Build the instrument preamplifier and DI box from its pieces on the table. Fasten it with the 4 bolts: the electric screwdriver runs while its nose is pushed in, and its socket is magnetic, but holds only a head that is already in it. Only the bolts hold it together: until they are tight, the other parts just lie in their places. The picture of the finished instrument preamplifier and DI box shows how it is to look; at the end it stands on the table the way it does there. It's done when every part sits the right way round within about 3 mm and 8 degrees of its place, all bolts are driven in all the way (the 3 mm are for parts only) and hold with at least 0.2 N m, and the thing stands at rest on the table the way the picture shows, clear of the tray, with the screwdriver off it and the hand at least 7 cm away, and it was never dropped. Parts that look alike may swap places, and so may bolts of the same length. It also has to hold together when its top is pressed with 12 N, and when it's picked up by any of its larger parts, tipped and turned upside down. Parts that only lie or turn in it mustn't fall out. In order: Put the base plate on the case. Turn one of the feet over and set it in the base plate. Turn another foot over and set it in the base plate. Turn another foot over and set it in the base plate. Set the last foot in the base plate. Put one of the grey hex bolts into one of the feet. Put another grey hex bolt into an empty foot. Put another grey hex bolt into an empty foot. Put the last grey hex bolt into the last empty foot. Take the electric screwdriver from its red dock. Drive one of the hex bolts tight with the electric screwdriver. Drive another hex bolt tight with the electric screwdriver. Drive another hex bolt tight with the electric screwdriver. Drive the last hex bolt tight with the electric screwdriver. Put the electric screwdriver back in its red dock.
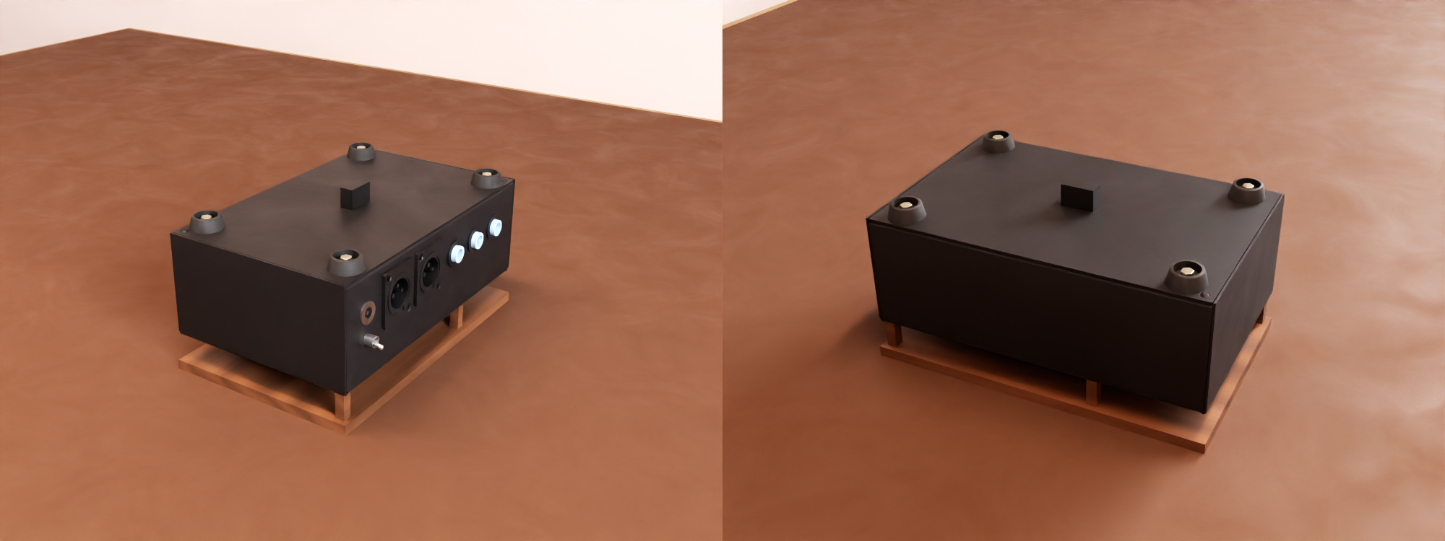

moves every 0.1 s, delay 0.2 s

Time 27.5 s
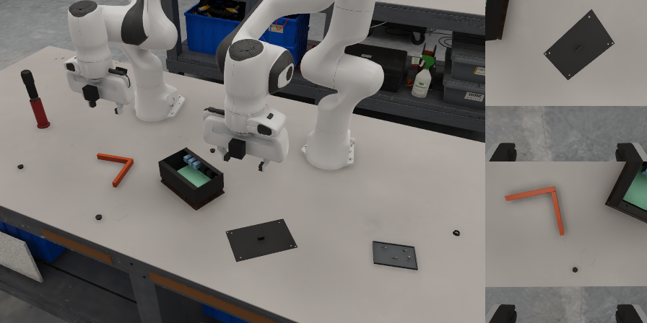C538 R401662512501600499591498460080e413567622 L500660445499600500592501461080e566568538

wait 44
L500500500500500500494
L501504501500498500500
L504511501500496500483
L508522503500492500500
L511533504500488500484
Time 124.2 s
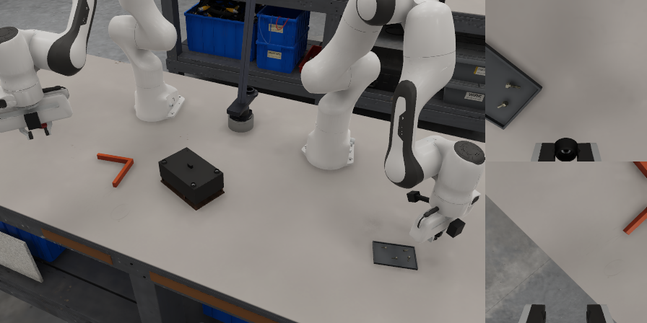C538 R358670490501600502590499544032e399573592 L627718440500600500584500554017e591580506

L448489484500505500500
L448490487500504500500
L447491490500505500500
L447491492500505501500
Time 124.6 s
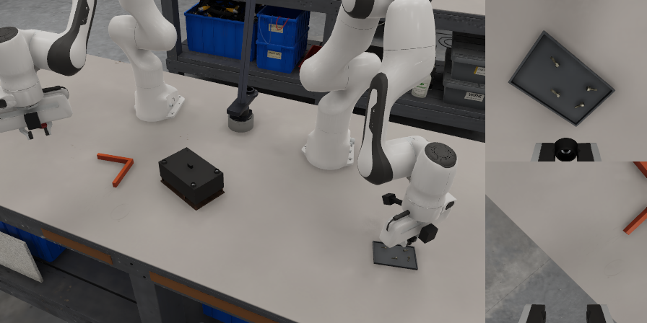C538 R358670490501600502590499544032e399573592 L605713432500600500588500548017e583578508

L447491495500504501500
L447491497500504500500
L446492499500505500500
L445493501500505501500
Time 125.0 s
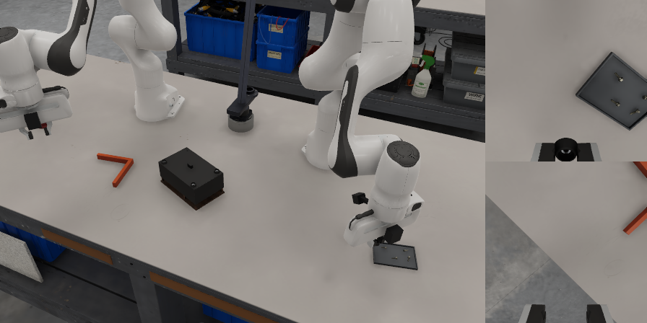C538 R358670490501600502590499544032e399573592 L582710428499600500590501543017e576576510

L446492504500505501500
L446493508500504500500
L446495510500504500500
L447496512500505500500
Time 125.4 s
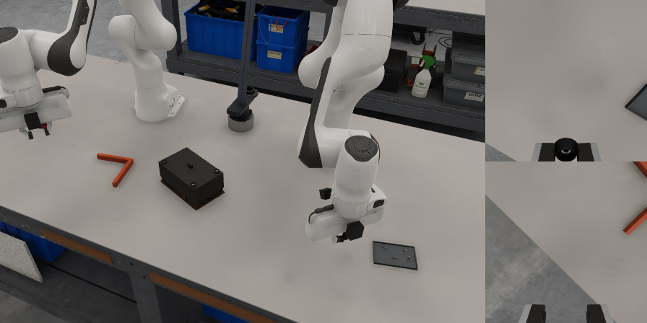C538 R358670490501600502590499544032e399573592 L559706429499600500593501537017e570575513

L448495515500505501500
L448494518500505501500
L450495520501504500500
L451496522501504500500
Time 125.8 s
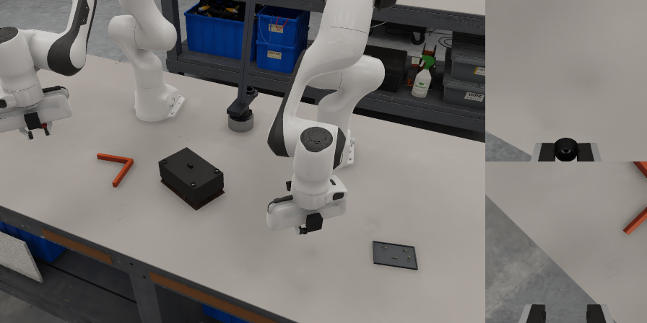C538 R358670490501600502590499544032e399573592 L536704434499600500595501531017e565574515

L452496525500505501500
L453496527500505501500
L454497530500505500500
L455498532500504500500
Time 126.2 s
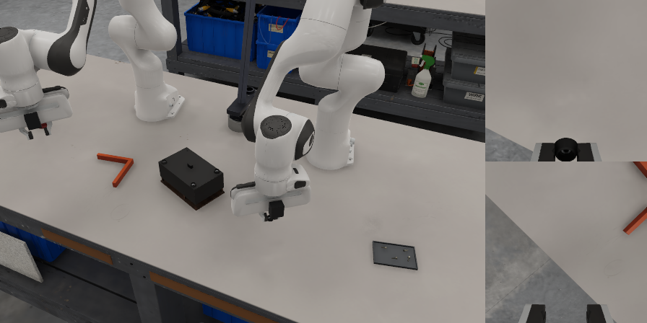C538 R358670490501600502590499544032e399573592 L515702443499600500597501525017e560573518

L457498534500504500500
L459498536500505501500
L461498538500505501500
L463499540501505500500
